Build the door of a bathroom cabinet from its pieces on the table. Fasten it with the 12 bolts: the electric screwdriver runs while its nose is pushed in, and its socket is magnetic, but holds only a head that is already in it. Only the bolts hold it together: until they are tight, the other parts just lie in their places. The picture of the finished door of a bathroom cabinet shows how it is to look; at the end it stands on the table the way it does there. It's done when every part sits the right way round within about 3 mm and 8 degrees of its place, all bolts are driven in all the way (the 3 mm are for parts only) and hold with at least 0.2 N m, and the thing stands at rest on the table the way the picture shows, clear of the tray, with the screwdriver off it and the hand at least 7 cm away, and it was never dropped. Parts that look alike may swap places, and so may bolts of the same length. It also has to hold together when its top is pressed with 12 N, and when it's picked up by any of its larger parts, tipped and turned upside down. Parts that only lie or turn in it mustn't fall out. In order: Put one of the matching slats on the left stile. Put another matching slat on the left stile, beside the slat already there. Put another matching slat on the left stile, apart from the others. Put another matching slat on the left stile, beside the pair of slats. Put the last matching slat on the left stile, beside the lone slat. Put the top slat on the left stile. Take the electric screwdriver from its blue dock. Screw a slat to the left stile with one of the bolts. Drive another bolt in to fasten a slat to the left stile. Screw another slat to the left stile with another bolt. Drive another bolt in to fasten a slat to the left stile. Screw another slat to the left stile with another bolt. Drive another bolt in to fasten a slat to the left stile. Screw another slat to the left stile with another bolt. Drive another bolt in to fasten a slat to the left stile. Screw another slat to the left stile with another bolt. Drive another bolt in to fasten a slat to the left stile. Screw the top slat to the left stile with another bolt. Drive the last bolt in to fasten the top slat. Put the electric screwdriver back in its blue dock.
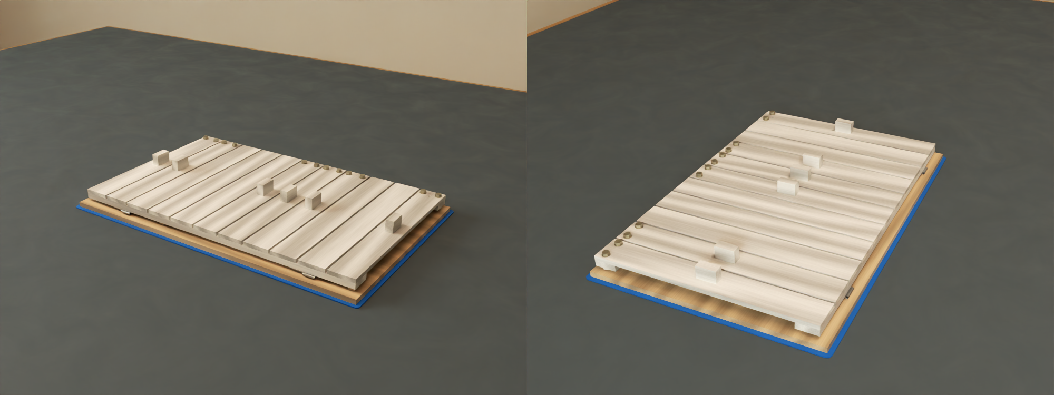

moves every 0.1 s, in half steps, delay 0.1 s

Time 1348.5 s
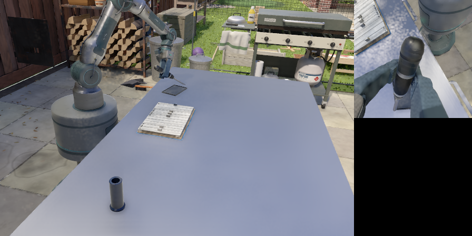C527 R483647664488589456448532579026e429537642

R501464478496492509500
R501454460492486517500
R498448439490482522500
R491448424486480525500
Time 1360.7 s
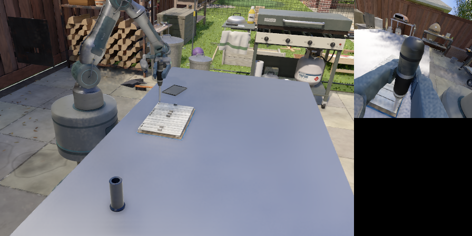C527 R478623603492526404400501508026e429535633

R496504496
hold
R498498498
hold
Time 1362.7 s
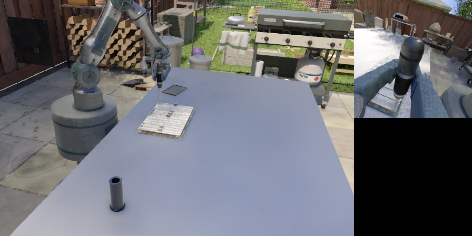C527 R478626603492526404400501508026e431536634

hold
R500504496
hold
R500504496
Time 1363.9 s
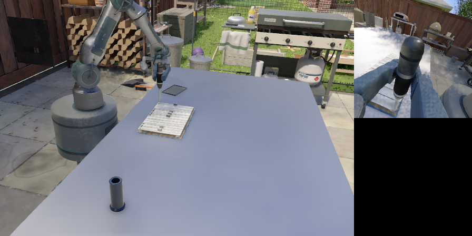C527 R478626603492527404400501508026e431535634

hold
hold
R500504498
hold
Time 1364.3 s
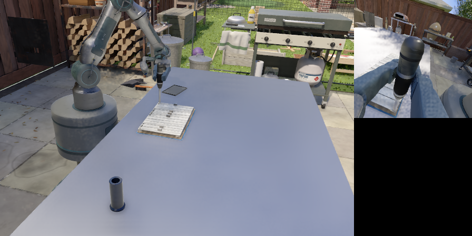C527 R478626603492527404400500508026e431536634

hold
R498504498
hold
R498506498
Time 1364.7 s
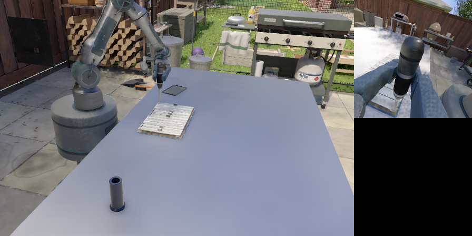C527 R478626603492527404400500508026e431536634

hold
R498504500
R498506500
R498506498
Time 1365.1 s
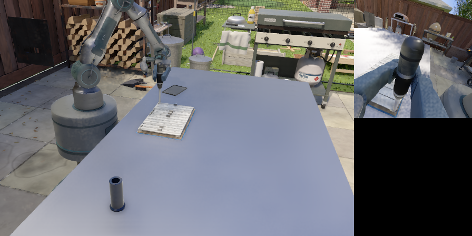C527 R478626603492527404400500508026e432536634

hold
hold
hold
hold
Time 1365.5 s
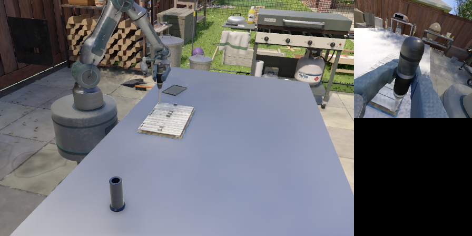C527 R478627603492527404400501508026e432536634

hold
hold
hold
hold
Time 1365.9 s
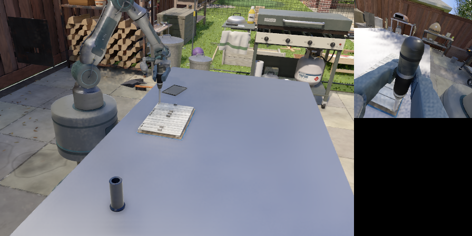C527 R478627603492527404400501508026e432536634

hold
hold
hold
hold
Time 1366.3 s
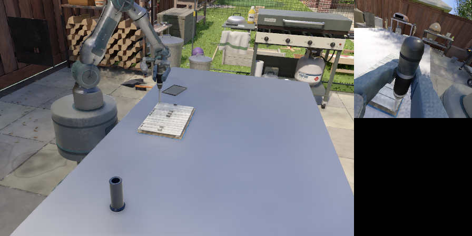C527 R478627603492527404400501508026e432536634

hold
hold
hold
hold
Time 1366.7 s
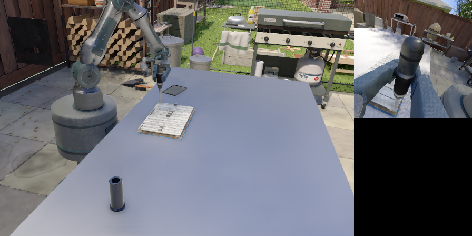C527 R478627603492527404400501508026e432536634

hold
hold
hold
hold
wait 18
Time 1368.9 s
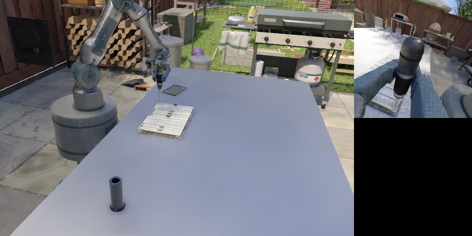C527 R478627603492527404400501508026e432536634

hold
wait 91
R498500496
R498494496
R498490496
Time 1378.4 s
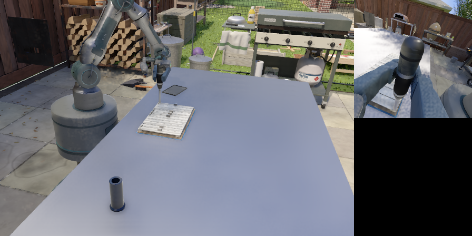C527 R478627603492527404400501508026e432536634

R498488498
R498486498
R496482498
R496480500
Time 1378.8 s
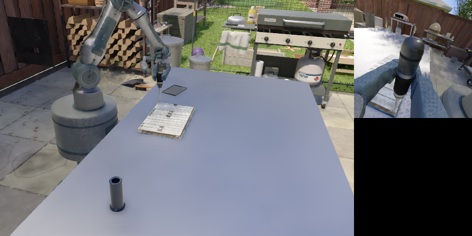C527 R478625603492527404400500508026e430535634

R498476502
R498474498
R497472492500504500500
R493468472500506500500
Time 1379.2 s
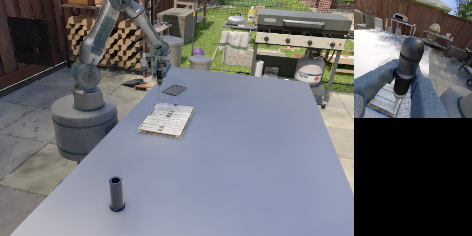C527 R478621603492526404400501508026e428534632

R488466443500510498500
R483466415500512498500
R481466402500514500500
R481470398500514500500
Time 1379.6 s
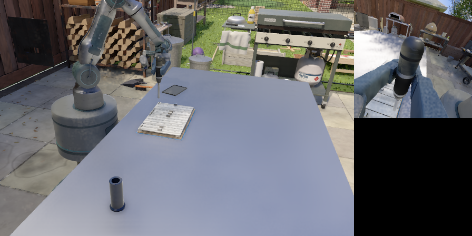C527 R476615593486527405401501515026e424531625

R480478394500512500500
R479484390498510498500
R477484388498510499500
R479482388500510500500
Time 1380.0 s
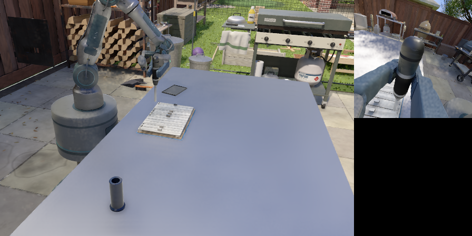C527 R472610571477526406403501524026e420528616

R482482387500510500500
R485484388499508498500
R485486389499508498500
R485486391500508500500
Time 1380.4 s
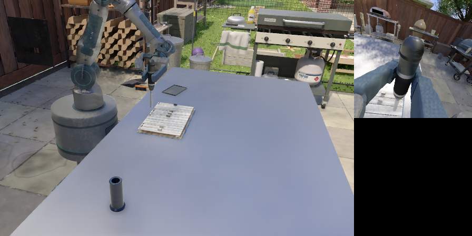C527 R469607547469526408405501532026e418527608

R486484392500508500500
R488484391500508500500
R489484392499508498500
R486484391499508498500
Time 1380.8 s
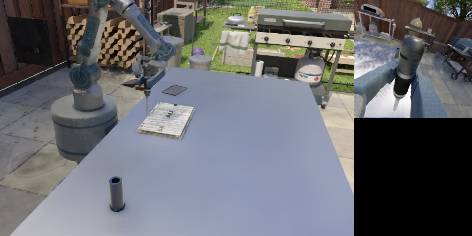C527 R466605525463527411408500538026e419527600

R481482390497508499500
R478484389498508501500
R481488389500508500500
R484490389500508500500
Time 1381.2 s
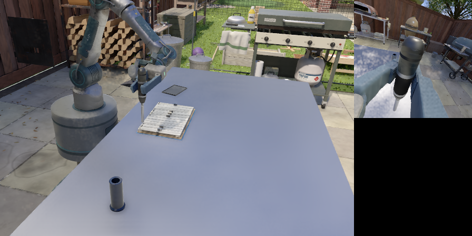C527 R462602502457526414411501545026e421529592

R483490391499508498500
R484488392499508498500
R484488393497508499500
R487490393497508499500
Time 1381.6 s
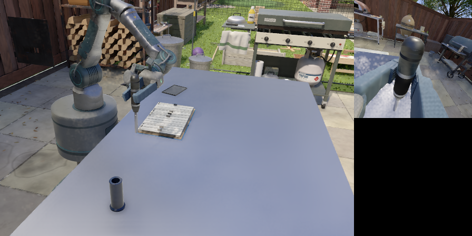C527 R459601479451527417414501551026e425534580

R489490393498508501500
R490488391500508500500
R490488393499510498500
R487488392499510498500
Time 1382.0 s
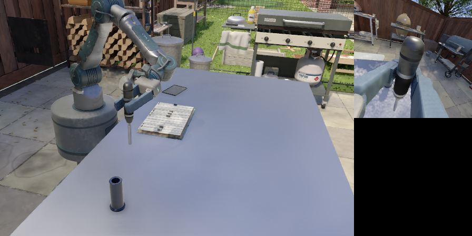C527 R456599456445527421418500557026e430541567

R486488388497510500500
R487490389497510500500
R485492393497510500500
R487494411498510501500
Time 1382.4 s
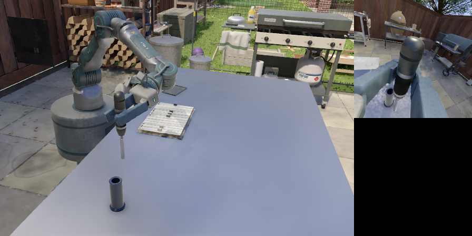C527 R453598433438527426423501564026e435554551

R488494433499510501500
R493498460497506500500
R496500482497504500500
R496500496
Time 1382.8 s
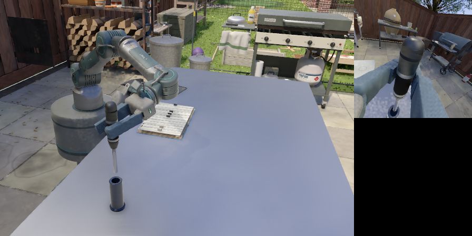C527 R451598418433527431428500570026e439569539

hold
hold
R500496503
hold
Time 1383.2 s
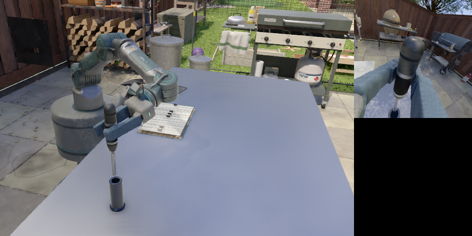C527 R450599417432526431429501570026e439570538

hold
hold
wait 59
R497516506
R496546507501500499500
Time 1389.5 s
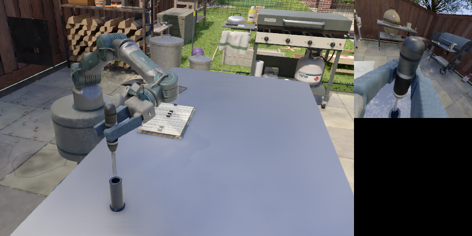C527 R450599417432526431429501570026e439571538

R497568509
R499570507
R499562507
R499554504
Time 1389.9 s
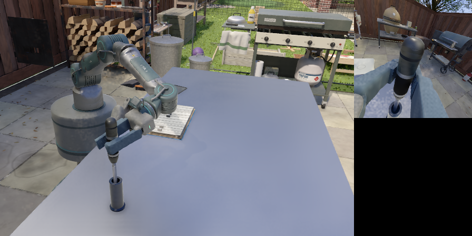C527 R450611418432527431429501570026e440572537

R499544504
R500538506
R499528507
R499520504
